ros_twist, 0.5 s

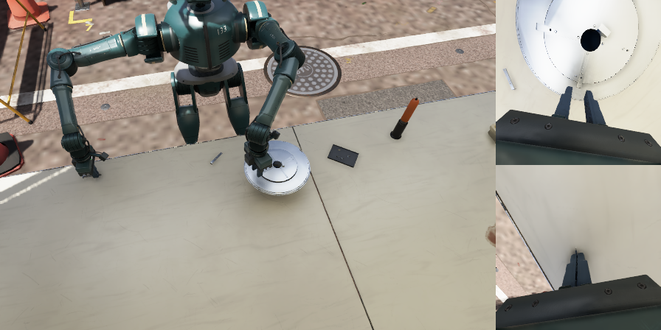R 390 -529 772, 0 0 -100, 100 -8 0, 1. L 591 93 893, 0 0 -100, 95 32 0, 24. Base. Camera 1240 -89 1914, -55 12 -83, 22 98 0

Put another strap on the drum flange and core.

right_twist: {linear: {x: -0.001, y: 0.025, z: 0.063}, angular: {x: 0.08, y: 0.00, z: -0.09}}
right_gripper: {position: 0.000}
left_twist: {linear: {x: -0.061, y: -0.046, z: 0.057}, angular: {x: -0.05, y: 0.04, z: -0.47}}
left_gripper: {position: 0.021}
cmd_vel: {linear: {x: 0.000, y: 0.000}, angular: {z: 0.000}}
